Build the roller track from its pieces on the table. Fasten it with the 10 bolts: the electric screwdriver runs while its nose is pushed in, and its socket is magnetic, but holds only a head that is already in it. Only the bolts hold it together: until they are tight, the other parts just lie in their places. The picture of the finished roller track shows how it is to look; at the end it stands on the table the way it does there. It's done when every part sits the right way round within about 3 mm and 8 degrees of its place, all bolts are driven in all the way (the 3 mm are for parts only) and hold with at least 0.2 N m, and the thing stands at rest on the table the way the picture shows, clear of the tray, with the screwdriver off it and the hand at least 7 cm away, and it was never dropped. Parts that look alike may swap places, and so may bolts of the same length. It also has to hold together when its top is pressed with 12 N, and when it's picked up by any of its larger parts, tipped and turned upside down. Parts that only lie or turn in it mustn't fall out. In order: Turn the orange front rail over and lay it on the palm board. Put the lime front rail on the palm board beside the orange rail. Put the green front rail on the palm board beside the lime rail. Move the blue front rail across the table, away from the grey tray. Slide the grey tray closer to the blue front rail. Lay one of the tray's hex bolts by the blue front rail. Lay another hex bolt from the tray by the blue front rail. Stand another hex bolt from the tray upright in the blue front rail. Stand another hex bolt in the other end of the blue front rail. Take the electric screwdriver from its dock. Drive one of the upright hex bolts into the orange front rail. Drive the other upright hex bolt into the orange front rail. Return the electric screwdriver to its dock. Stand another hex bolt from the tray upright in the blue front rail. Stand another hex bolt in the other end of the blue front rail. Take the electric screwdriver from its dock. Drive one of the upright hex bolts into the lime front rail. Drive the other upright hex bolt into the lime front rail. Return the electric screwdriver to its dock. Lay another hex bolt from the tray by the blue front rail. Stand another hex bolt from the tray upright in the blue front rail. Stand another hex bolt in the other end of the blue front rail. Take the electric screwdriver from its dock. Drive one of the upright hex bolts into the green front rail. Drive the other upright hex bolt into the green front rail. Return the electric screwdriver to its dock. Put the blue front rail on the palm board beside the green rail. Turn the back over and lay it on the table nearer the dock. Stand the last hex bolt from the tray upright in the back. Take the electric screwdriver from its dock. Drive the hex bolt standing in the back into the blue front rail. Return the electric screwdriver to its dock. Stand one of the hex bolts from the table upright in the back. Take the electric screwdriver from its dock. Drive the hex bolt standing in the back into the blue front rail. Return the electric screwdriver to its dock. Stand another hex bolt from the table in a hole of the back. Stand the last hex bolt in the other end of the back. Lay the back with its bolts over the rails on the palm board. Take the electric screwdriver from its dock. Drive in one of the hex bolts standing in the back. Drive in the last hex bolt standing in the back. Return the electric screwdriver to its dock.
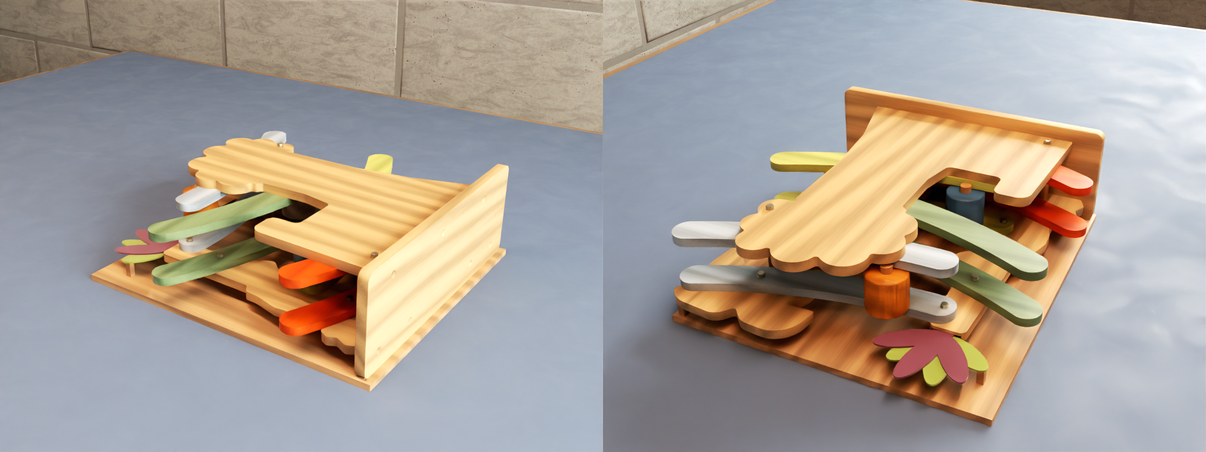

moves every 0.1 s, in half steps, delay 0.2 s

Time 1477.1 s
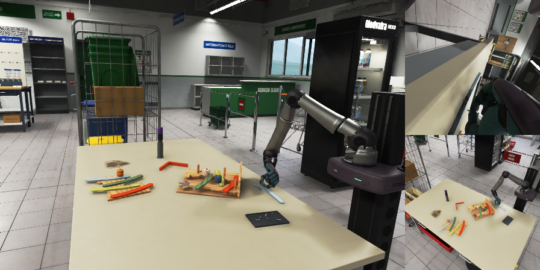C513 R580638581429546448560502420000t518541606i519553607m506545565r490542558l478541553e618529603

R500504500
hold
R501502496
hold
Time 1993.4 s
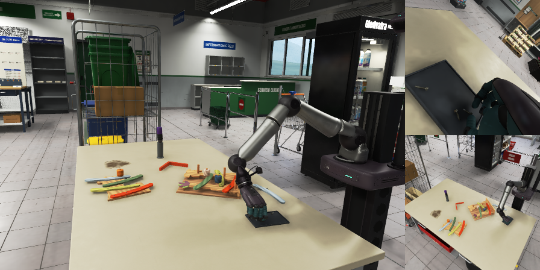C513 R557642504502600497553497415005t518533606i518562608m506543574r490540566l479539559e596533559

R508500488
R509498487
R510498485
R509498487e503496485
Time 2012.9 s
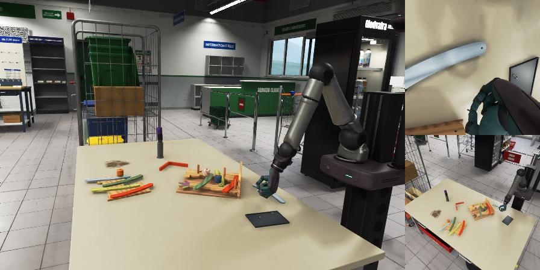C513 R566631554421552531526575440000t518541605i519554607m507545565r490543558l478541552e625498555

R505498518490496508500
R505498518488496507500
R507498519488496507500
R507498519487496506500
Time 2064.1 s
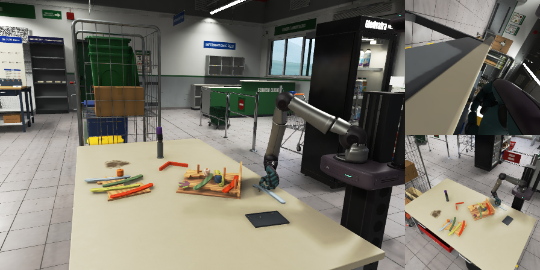C513 R579639580425535444561503421000t518538606i518556609m506544572r490540566l479539559e605533604

Rm500500502
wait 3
Rt500497500i499503500
hold
hold
Ri500501500
R502498501
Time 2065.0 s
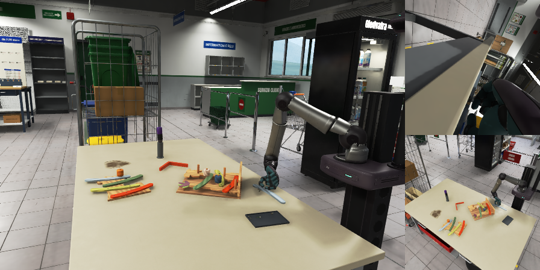C513 R579639580425535444561503421003t517534606i518560608m506544574r490540566l479539559e605533604

R502494501
R503486502501500498500
R508476503504500493500
R512468503512500486500t500499500
R513462506519500479500
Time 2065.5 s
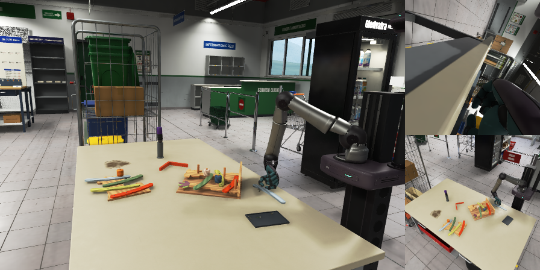C513 R580637580426537444561502421004t517534606i518561608m506544574r490540566l479539559e606531603

R513462506522500474500
R511468505518500476500
R508478503514500483500
R504488501
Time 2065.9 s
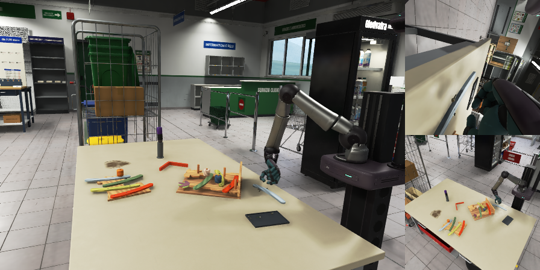C513 R582631581432552449561503421005t517533606i518561608m506544574r490540566l479539559e608520595

hold
hold
hold
hold
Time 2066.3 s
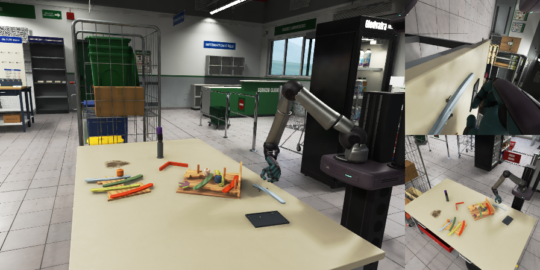C513 R582630582434556451561503421005t517533606i518561608m506544574r490540566l479539559e609518593

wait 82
R499492497501502498500
R497486493502504497500
R493478486507508493500
R492474480510514488500
R488470475517520482500
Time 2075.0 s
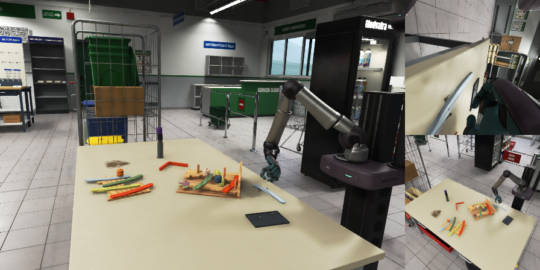C513 R581629581434558452560503420005t517533606i518561608m506544574r490540566l479539559e609517592

R485468476519526479500
R480470475521532475500
R479474474520534477500
R478478471519536479500
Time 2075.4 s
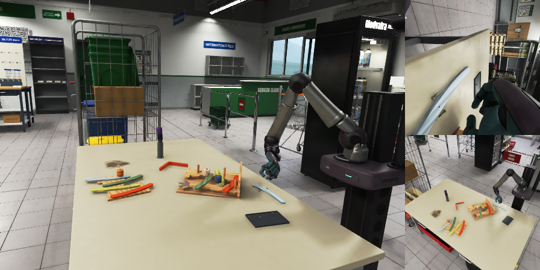C513 R578624577436570469548505412005t517533606i518561608m506544574r490540566l479539559e615506580

R475482472516538479500
R475484472515540481500
R475486472512542482500
R477488470511544483500
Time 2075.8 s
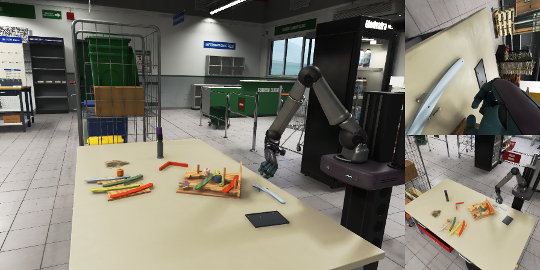C513 R574621573441580490528509405005t517533606i518561608m506544574r490540566l479539559e622499570

R477488470510544485500
R477488470509544487500
R478488471505546489500
R477490473504546491500
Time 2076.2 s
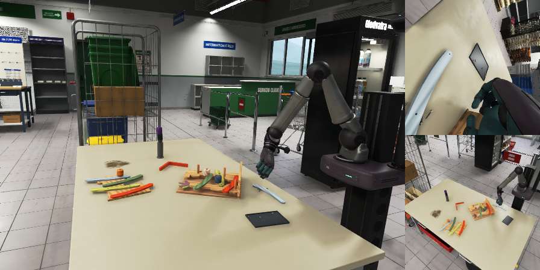C513 R570620569450586510504514401005t517533606i518561608m506544574r490540566l479539559e627495562

R479492474502546489500
R480492472501546491500
R481492471500546493500
R484492470497546493500
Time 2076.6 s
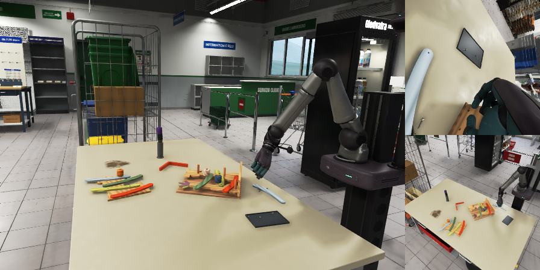C513 R566619565460589524477516404005t517533606i518561608m506544574r490540566l479539559e631493557

R482494469497546493500
R482496469496546495500
R482498469496548495500
R485498471495548497500
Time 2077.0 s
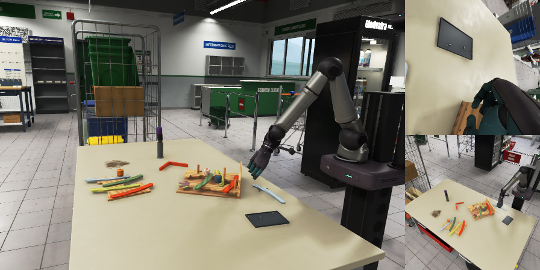C513 R563618560472591532452516413005t517533606i518561608m506544574r490540566l479539559e634492553

R486498470492546497500
R488498471492546497500
R488498471492546497500
R490498472491546499500
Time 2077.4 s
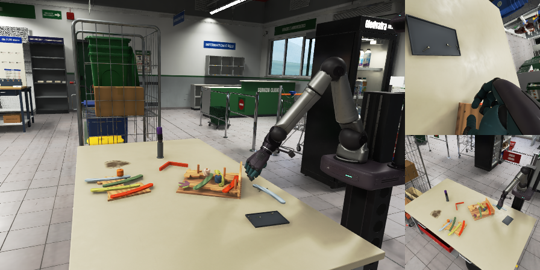C513 R561618555482592534433514427005t517533606i518561608m506544574r490540566l479539559e635492550

R491498470491546499500
R493498471491546499500
R493498471491546499500
R494500472490546501500
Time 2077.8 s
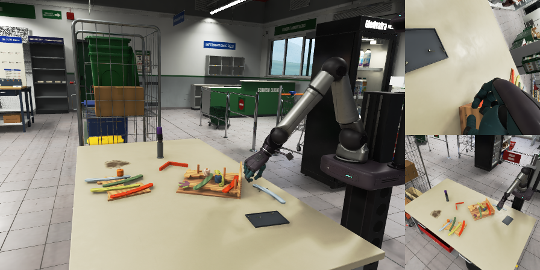C513 R560618549494594533414512451005t517533606i518561608m506544574r490540566l479539559e635493549

R496502469490546501500
R499504468490546501500
R498502470490546501500
R498502470489546502500
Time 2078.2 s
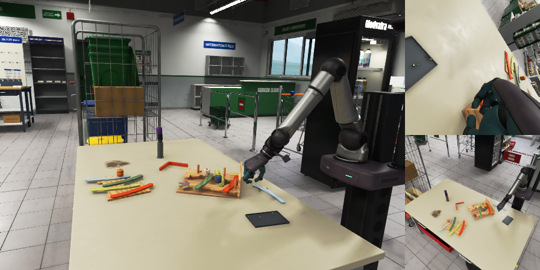C513 R559619544503596527403510476005t517533606i518561608m506544574r490540566l479539559e634494547

R500504471489546502500
R500504471491546503500
R501506472492546502500e491512477
R501508472492546502500
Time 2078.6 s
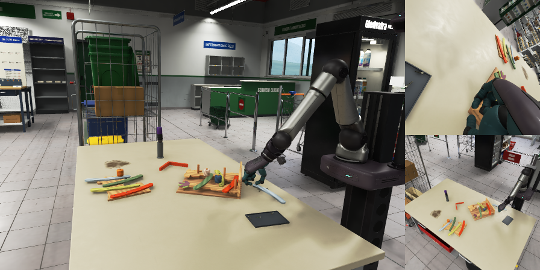C513 R559619539508598520400508499005t517533606i518561608m506544574r490540566l479539559e634495543

R504508472489546502500
R504508472491546503500
R505508470491546503500
R507508471492546502500
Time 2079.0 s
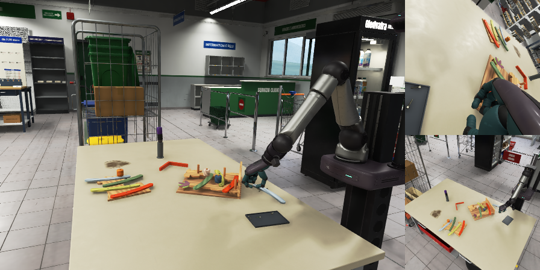C513 R559621533511599511405507530005t517533606i518561608m506544574r490540566l479539559e633497538

R509508472493546503500
R510510473493546503500
R512510474495546504500
R512512474495546504500
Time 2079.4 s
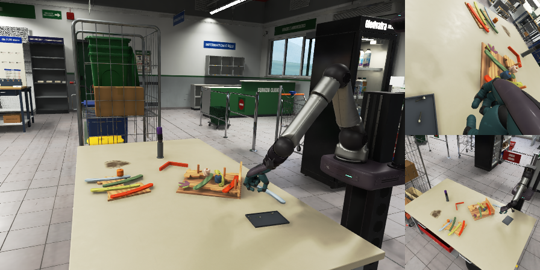C513 R561623527511599504417507555005t517533606i518561608m506544574r490540566l479539559e632500533

R513510477495548504500
R513512477495548504500
R511512476498548503500e488526475
R510516473499546504500
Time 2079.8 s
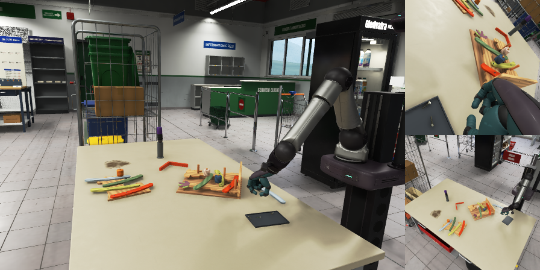C513 R562624523509600498432507573005t517533606i518561608m506544574r490540566l479539559e631503529

R508518474501546503500
R509520475502546504500
R509520475502546504500
R511524476505546503500
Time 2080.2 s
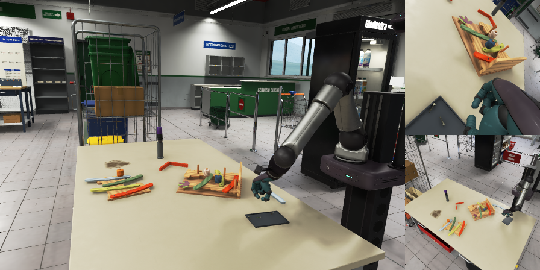C513 R564628517506600496458506591005t517533606i518561608m506544574r490540566l479539559e629509522

R507526478507546504500
R504530479508546503500
R500530478509542504500
R498532482508536503500
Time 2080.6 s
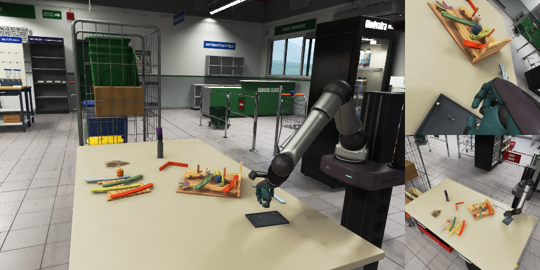C513 R565632513502600499485502599005t517533606i518561608m506544574r490540566l479539559e626517516

R495532485506528502500
R495526489503518502500
R496518495502510501500
hold
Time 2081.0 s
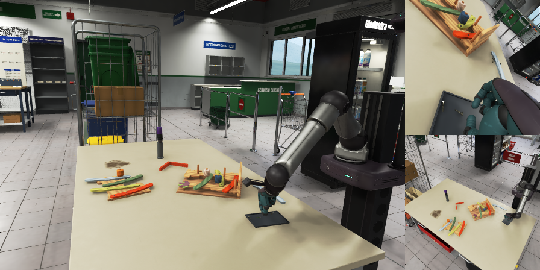C513 R564638510501600503504497600005t517533606i518561608m506544574r490540566l479539559e622527511

hold
hold
hold
hold
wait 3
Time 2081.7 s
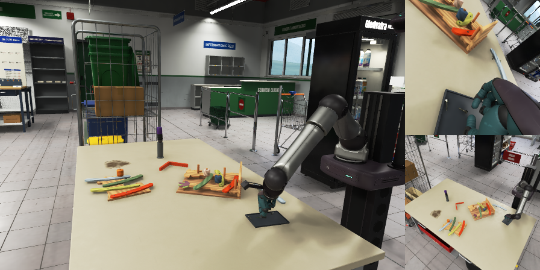C513 R564639509501600503505497600005t517533606i518561608m506544574r490540566l479539559e621528511

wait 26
R501500503
R499502502
R494506501500498500500
R489512502500496500500
R488516504
R491518503500496500500
R495516504
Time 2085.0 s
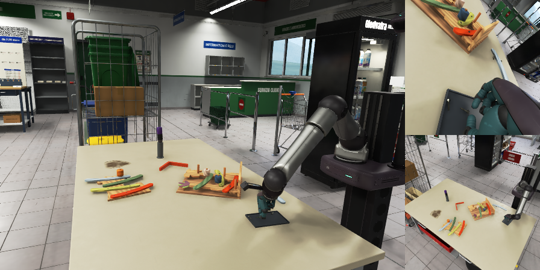C513 R562641509501600503504497600005t517533606i518561608m506544574r490540566l479539559e620530510

R499512502
R501508503
hold
hold
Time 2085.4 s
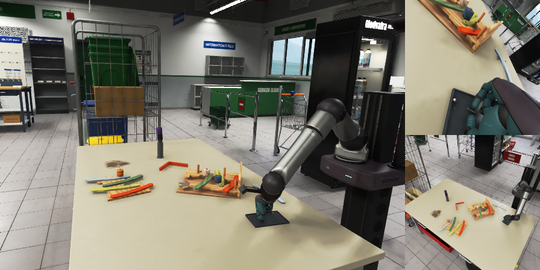C513 R561643510501600503502497600004t517533606i518561607m506544574r490540566l479539559e620532510

Rt501501500
Rt500503499i500497499m500499499r500500499l500500499
Rt501505498i501495498m500500497r500500497l500500497
Rt501505498i501495498
Rt501504499m500500497r500500497l501500497
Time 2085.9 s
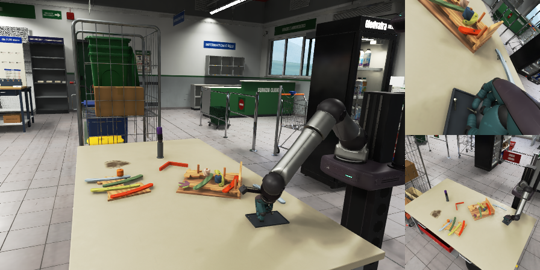C513 R561643510501600503502497600000t517536605i519558606m506544573r490540565l479539558e620532510

Rt500503500i500498500m500500497r500500497l501501498
Ri500498500m500500497l501501498
Rt500502500m500500497r500500497l500500498
Ri500498500m500500497l500500498
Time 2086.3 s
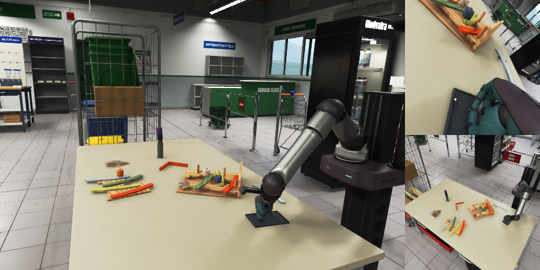C513 R561644510501600503502497600000t518540604i519555605m506544569r490541561l480540555e620532510

R499496502t500503499i500497500m500500497r500501497l500500498
R500492500m500500497r500501497l500501498
R500488500m500500497e497494508
R502484501t500503499i500496499m500501498r500501498
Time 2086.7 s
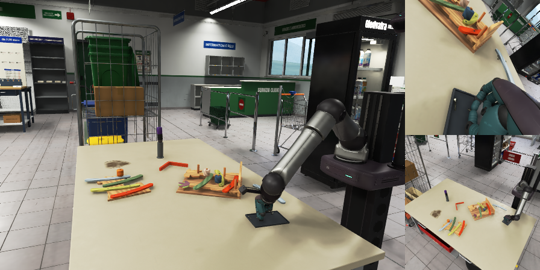C513 R561643510501600503502497600000t518541604i519554606m507544565r490541558l479540552e620532510

R501480503t500504499l500501499
R502478501i501496498m500501499r500501499
R502480501i501496498r500501499
R501482503t501505498i501495498
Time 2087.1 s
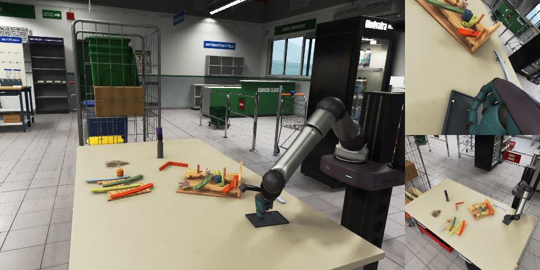C513 R561640510501600503503497600000t518541605i519554607m507545563r490542556l479541551e620530511

R501486503
Ri501495497
hold
hold
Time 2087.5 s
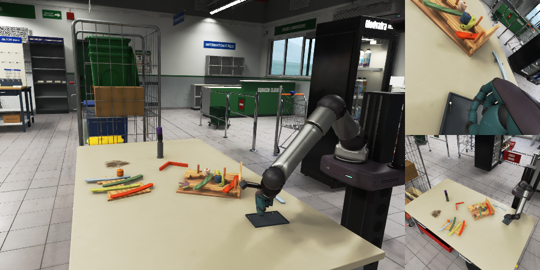C513 R561638510501600503502497600000t518541605i519553607m507545563r490543556l479542551e620528512

hold
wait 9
R502498504500502500500t500504498i500496497
R504494505498506499500t500503499
R503492509496516499500i500497498
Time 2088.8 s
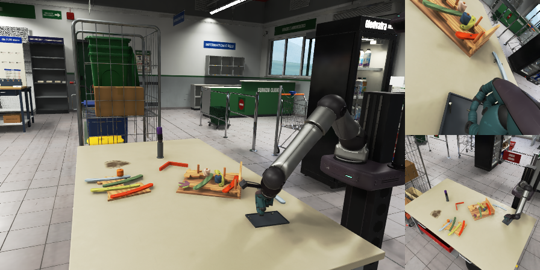C513 R561638510501600503502497600000t518541605i519553607m507545563r490543556l479542551e621528512

R506488513492524497500
R506488520491532496500m500500501
R506488528487538494500r500500501l500500501
R505490532484542495500
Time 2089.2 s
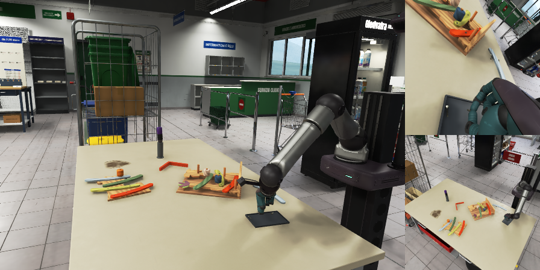C513 R562637511502600500515500599000t518541606i519554607m507545563r490543556l479542551e619527514

R506494535484544495500t501502499m500500501
R507498536484544495500
R509500537484544495500
R510500540483544496500t500502499m500499501
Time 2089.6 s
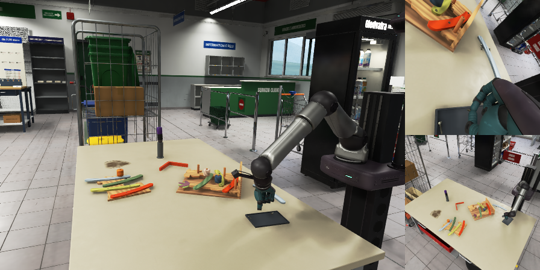C513 R563636516504599490539507592000t518541606i519554607m507545564r490543557l479542552e615525521

R510500543483542496500r500500501l500499501
R512502544483542496500
R513502542482542495500
R514502540481544497500e482480557
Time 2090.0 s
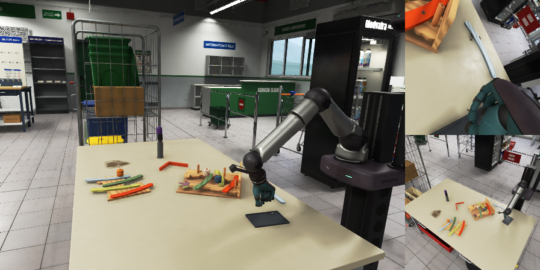C513 R565636522502598480562515577000t518541606i519554607m507544565r490543558l478541552e612522528

R516502542482544498500
R516502544482544498500
R517506547482544498500
R515504546482542498500
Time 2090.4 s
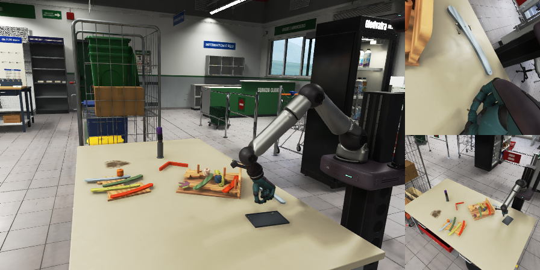C513 R567637529497595470580521557000t518541606i519554607m507544565r490543558l478541553e609519538

R515504546482542498500
R516502544482542498500
R518500545481544497500
R519496548481544497500
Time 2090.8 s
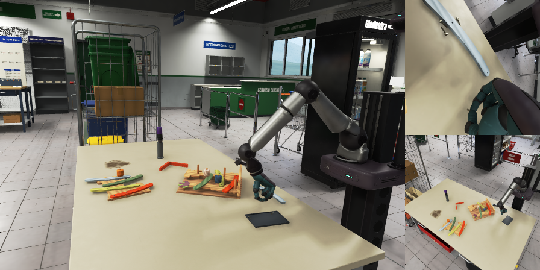C513 R569637536489592461591524532000t518541606i519554607m507544565r490543558l478541553e608516547

R519494551482542498500
R515492553481542500500
R515490553481542500500
R514490555481544497500
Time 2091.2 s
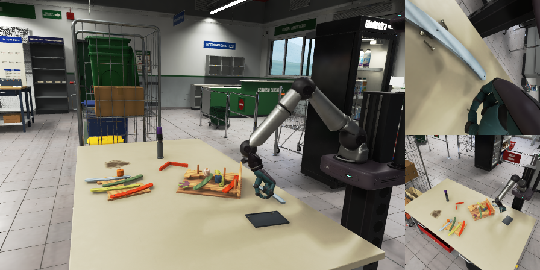C513 R572637544479587456597525505000t518541606i519554607m507544565r490543558l478541553e608513558

R516492556481542497500
R518494557481542497500
R515492558482542498500e510494571
R513490561482542498500
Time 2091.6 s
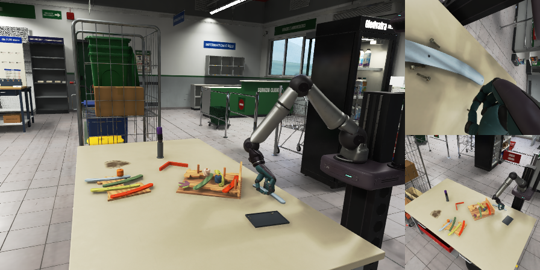C513 R574635553469582453595523477000t518541606i519554607m507544565r490543558l478541553e609511569

R513488564481542497500
R513488564481542497500
R514488562481542497500
R513490561481542497500
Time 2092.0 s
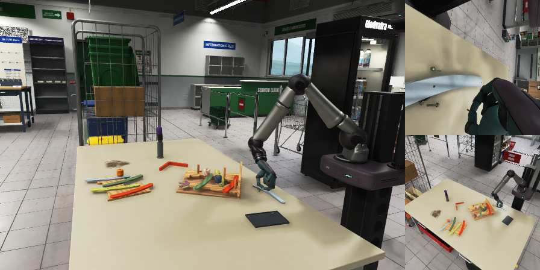C513 R575633564458578453586517452000t518541606i519554607m507544565r490543558l478541553e612510581

R514496559479542496500
R513506554482540495500
R511514545482536495500
R510520533486528496500
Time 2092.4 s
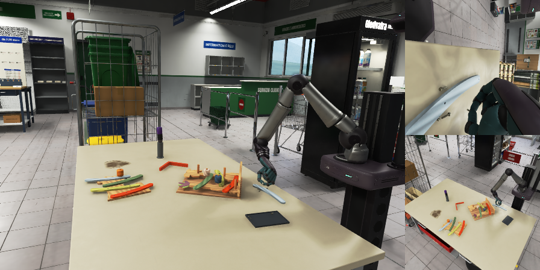C513 R577632575448573456571508430000t518541606i519554607m507544565r490543558l478541553e614511592

R509522523489520498500
R507518512494512498500
R505514503
R504508501
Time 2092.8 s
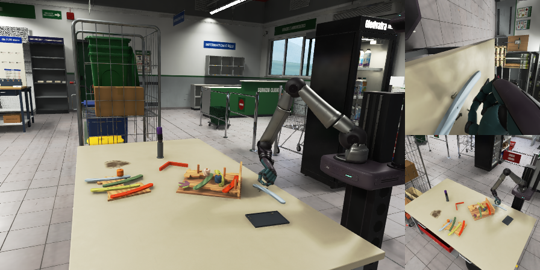C513 R578636579444571459561502421000t518541606i519554607m507544565r490543558l478541553e613515598

hold
hold
hold
hold
hold
